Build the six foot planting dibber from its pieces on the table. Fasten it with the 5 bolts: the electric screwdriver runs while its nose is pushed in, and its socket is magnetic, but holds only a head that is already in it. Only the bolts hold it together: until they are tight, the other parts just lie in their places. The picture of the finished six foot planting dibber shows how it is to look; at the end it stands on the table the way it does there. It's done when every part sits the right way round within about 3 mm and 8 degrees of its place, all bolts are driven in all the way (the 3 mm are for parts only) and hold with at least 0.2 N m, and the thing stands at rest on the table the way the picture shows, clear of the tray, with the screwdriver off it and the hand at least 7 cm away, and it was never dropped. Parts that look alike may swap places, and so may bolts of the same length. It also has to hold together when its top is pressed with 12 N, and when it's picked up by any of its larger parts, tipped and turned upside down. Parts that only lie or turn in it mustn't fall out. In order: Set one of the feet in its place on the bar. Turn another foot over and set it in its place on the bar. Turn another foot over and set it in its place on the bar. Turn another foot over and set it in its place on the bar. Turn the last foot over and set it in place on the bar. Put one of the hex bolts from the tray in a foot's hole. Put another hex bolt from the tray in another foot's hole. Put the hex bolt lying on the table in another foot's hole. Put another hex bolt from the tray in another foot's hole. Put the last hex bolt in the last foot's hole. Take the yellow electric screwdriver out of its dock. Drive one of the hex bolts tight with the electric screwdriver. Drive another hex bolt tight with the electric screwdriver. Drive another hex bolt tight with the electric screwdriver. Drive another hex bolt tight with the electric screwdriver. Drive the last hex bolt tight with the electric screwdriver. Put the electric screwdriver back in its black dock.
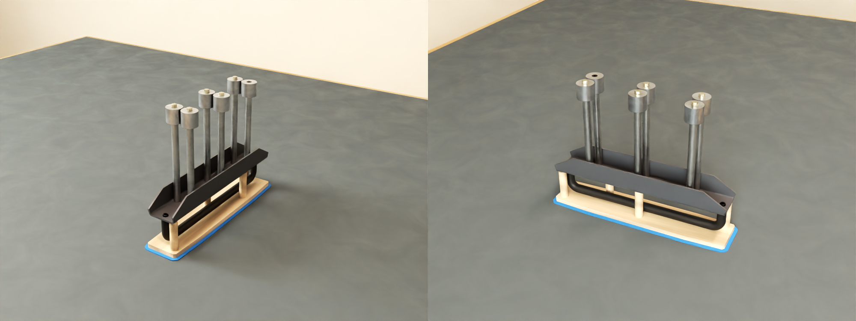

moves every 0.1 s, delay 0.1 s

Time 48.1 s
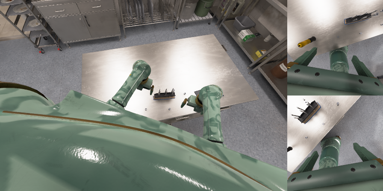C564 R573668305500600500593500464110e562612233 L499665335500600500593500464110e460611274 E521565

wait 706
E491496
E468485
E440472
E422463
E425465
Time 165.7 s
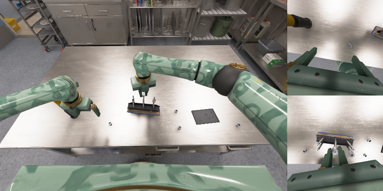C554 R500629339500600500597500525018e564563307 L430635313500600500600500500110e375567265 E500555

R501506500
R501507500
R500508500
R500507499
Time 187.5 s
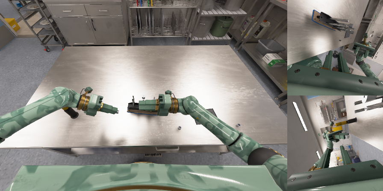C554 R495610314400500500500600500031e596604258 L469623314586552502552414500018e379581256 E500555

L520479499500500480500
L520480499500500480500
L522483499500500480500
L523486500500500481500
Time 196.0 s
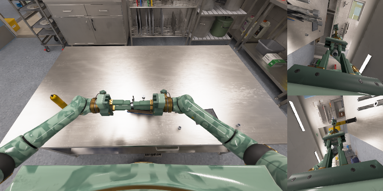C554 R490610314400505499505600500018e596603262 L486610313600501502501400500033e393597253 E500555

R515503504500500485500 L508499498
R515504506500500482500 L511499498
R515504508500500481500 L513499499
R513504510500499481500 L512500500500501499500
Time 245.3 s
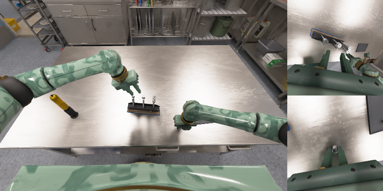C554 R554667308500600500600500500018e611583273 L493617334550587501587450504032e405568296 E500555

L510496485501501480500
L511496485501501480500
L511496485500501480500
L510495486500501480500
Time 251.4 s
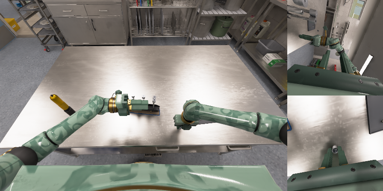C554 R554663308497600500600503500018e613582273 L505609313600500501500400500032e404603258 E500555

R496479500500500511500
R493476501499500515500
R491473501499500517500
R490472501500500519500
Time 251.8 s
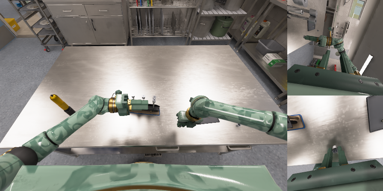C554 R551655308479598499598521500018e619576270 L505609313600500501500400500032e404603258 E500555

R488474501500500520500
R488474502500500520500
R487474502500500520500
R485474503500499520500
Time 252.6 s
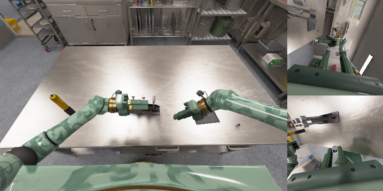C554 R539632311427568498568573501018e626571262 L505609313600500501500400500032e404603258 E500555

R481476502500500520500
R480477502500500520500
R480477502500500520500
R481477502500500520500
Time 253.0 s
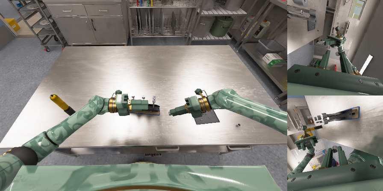C554 R532623312412548498548588500018e625575260 L505609313600500501500400500032e404603258 E500555

R480478502500500520500
R479480502500500520500
R477481502500500520500
R477483503500500519500e478528496
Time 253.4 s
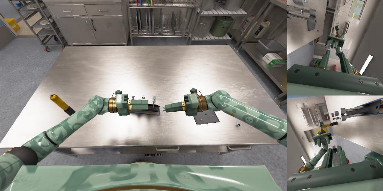C554 R522614313402518498518598500018e620584259 L505609313600501501501400500032e404603258 E500555

R478488502500500517500e475530494
R480492501499500513500e475528493
R484495499499500509500
R489497499500500505500e486514495
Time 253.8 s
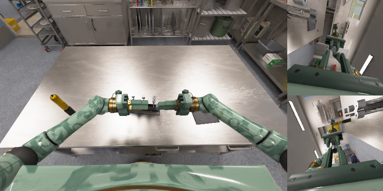C554 R515611314400502497502600499018e610595256 L505609313600500501500400500032e404603258 E500555

R494499499
R497500499500500501500
hold
R500500500
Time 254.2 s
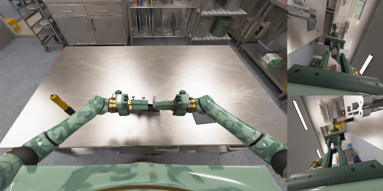C554 R513611313400500497500600499018e608597255 L505609313600500501500400500032e404603258 E500555

hold
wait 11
L501500500
L503500499
L507500499
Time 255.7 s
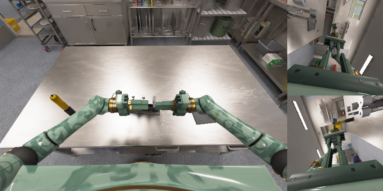C554 R513611314400500497500600499018e608597256 L506610313600500501500400500032e405603258 E500555

L510501499500499501500
L512502499
L512501499
L509500499
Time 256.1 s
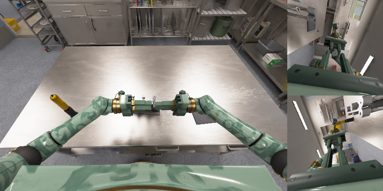C554 R513611314400500497500600499018e608597256 L510610313600501501501400500032e407604259 E500555

L505499499
L502499499
L501500500
hold
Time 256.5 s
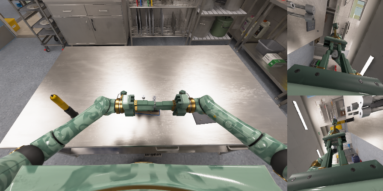C554 R513611314400500497500600499018e608597256 L512610313600501501501400500032e408604260 E500555

hold
L500499500500500500468
hold
hold
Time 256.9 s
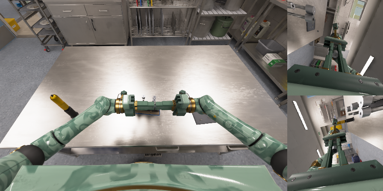C554 R513611314400499498499600499018e608597256 L512610313600502501502400500018e408604260 E500555

hold
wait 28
R500500499500500499514
hold
L500500499
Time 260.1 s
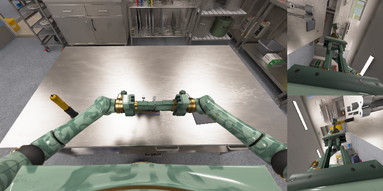C554 R513611313400500498500600499032e608597255 L512610313600501501501400500018e408604260 E500555

hold
hold
R504500500 L497500500500500501500
R509500500500500499500e501501495 L495501500500500503500
R517502500500500497500 L492501501500500505500
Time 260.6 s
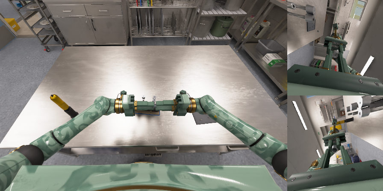C554 R516611313400501498501600499032e609597255 L511610313600504501504400500018e407604260 E500555

R525505499500500494500e512492492 L491501501500500508500
R535508499500500489500 L491502503500500513500
R543510500500500486500 L491502505500500516500
R548513500501500484500 L492504507500500518500
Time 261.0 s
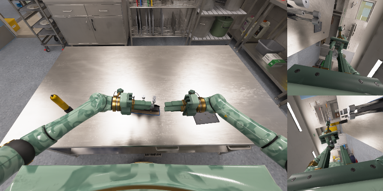C554 R531615314402517498517598499032e617590252 L507611315597523502523403500018e400597265 E500555

R551515500501500482500 L493505508500500519500
R553516500500500481500 L495504510500500520500
R555517500500500482500 L496504511500500520500
R554517499500499482500 L497504512499500520500
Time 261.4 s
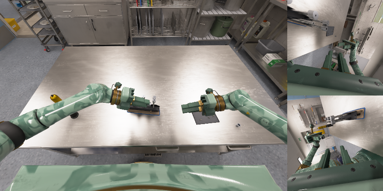C554 R554622314409542498542591500032e626578249 L506614319587549501549413500018e397586277 E500555

R554516500500499482504 L496504512499500520500
R555516499500500481500 L496504512500500520500
R555517498500500481497 L497505511500500520500
R555518498500500481500 L497505511500500520500
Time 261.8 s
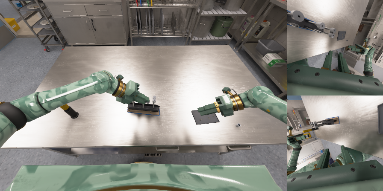C554 R574628313422562498562578500033e632569248 L505616323572569501569428501018e401578288 E500555

R554519500500500481500 L497505511500500519500
R554519500500500481500 L496505511500500519500
R554518500500500481500 L496505510499500520500
R556518499500500481500 L497505510500500520500
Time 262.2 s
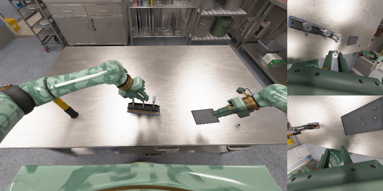C554 R596636313441581498581559500033e634564247 L503618328551586501586449501018e409570297 E500555

R557520500501500481500 L498505510500500520500
R557522499501500481500 L497505510500500520500
R555523498500500481500 L496505509500500520500
R552525498500501481500 L496507508500500519500
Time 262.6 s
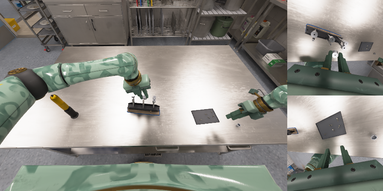C554 R620645313464593499593536500033e634563248 L502621332524597500597476501018e421562305 E500555

R550527499501501481500 L496509507500500518500
R543527499501500482500 L496509505500500515500
R535525499501500483500 L497508503500500511500
R524524498500500486500 L498506501500500507500
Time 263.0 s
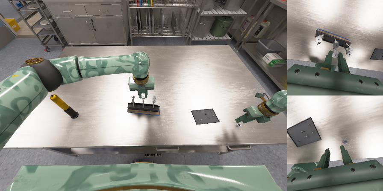C554 R639655312488599499599512500033e632567249 L501625334503600500600497501018e431558308 E500555

R515521498500500489500 L499505499500500504500
R507516500501500493500
R502510500501500496500
R499505500
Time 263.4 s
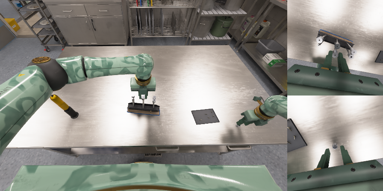C554 R643662312499600500600501500033e630571251 L501626334499600500600501501018e434558308 E500555

R499502500500500499500
R499500500
hold
hold
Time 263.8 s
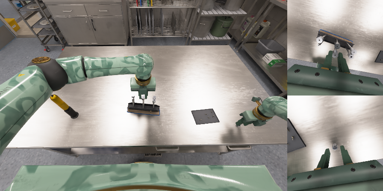C554 R643663312500600500600500500033e630571251 L501626334499600500600501501018e434558308 E500555

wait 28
L500500500
L500502500
L500504500
L500506500
L500507500
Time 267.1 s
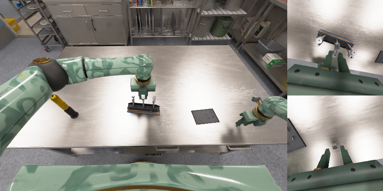C554 R643663312500600500600500500033e630571251 L501628334499600500600501501018e434560308 E500555

L500507500
L500506500
L500505501
L500504501
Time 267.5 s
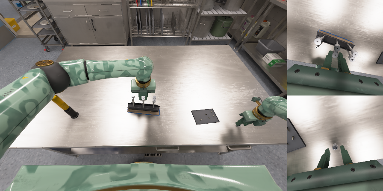C554 R643663312500600500600500500033e630571251 L501631335499600500600501501018e435561308 E500555

hold
hold
L500500500
hold
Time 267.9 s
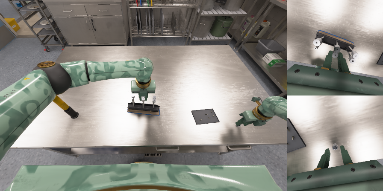C554 R643663312500600500600500500033e630571251 L501631335499600500600501501018e435562307 E500555

hold
L500499499
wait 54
L500500500500500500515
L500500500500500500510
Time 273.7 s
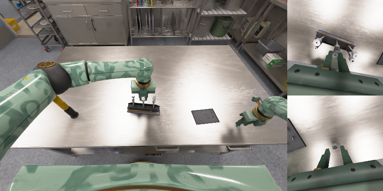C554 R643663312500600500600500500033e630571251 L501631335499600500600501501018e435562307 E500555

hold
hold
hold
R500501500 L500497500
R500503500 L500493500
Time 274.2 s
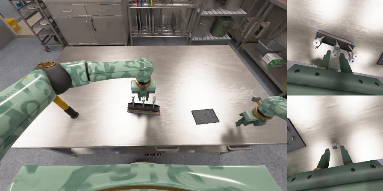C554 R643663312500600500600500500033e630572251 L501631335499600500600501501028e435562307 E500555

R500506500 L500489499500500497500
R500509500 L500486498500500495500
R499508500 L502484498500500491500
R500505500 L505483498500500487500
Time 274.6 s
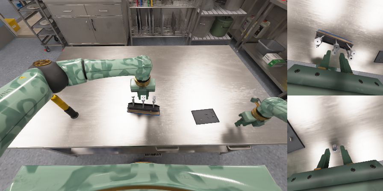C554 R643666312499600500600501500033e628574252 L501627335504600500600496501028e431560308 E500555

R500502500 L506486496500500484500
R500500500500500500467 L507489493500500482504
L508491491500500481500
L509492490500500480500
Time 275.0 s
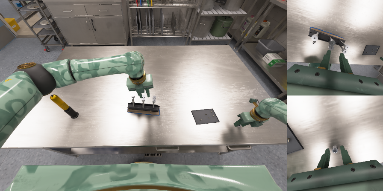C554 R643667313499600500600501500018e628575252 L504621333527596500596473501032e420564304 E500555

L509493490500500480500
L509495490500500480500
L509496489500501480500
L509496488500501480503
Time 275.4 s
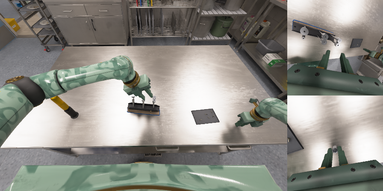C554 R643667313499600500600501500018e628574252 L508618329553585500585447501032e411572297 E500555

L508496488500500480500
L508496489500500480500
L508496490500500480497
L508495490500500480500
